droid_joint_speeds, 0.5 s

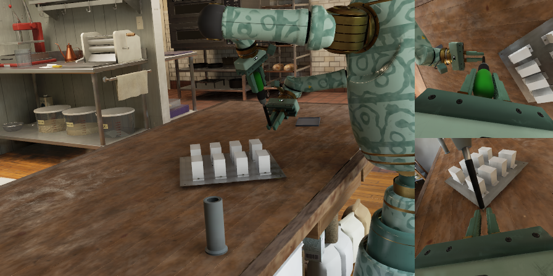R joints 62 15 -66 59 132 -78 119, 522 34 80, -22 81 -54, 97 26 0, 14. L joints 109 44 -102 106 123 -70 83, 498 116 239, 9 -40 -91, -5 91 -41, 34. Torso joints 302. Base. Camera -632 1230 476, 76 -60 -25, -63 -78 -7

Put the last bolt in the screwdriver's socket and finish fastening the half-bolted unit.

[0.21, 0.35, -0.09, 0.39, 0.06, -0.29, 0.30, 0.88, 0.25, 0.07, -0.04, -0.16, 0.26, -0.33, 0.21, 0.99, 0.000, 0.000, 0.000, 0.000]
